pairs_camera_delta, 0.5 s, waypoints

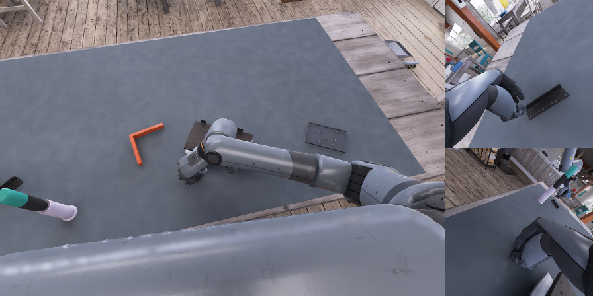R -92 101 700, 0 46 89, -93 32 -17, 10, tips 17 34 123, 25 60 125, 6 60 124, -13 40 67. L -764 152 626, 0 46 89, 82 51 -26, 10, tips 16 -33 124, 25 -60 124, 6 -60 124, -13 -40 66. Base. Camera 689, 0 -46 -89

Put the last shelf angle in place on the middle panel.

R: position x=-1 y=+2 z=+4 rotation rx=+0.1 ry=-0.3 rz=-0.2 grip=-1 thumb thumb_x=+0 thumb_y=+0 thumb_z=+0 index index_x=+0 index_y=-1 index_z=+0 middle middle_x=+0 middle_y=+0 middle_z=+0 ring ring_x=+0 ring_y=+0 ring_z=-1 | L: position x=+0 y=+0 z=+0 rotation rx=+0.0 ry=+0.4 rz=+0.4 thumb thumb_x=+0 thumb_y=+0 thumb_z=+0 index index_x=+0 index_y=+1 index_z=+0 middle middle_x=+0 middle_y=+1 middle_z=+0 ring ring_x=+0 ring_y=+0 ring_z=+0 | base forward=+0 left=+0 turn_left=+0.0
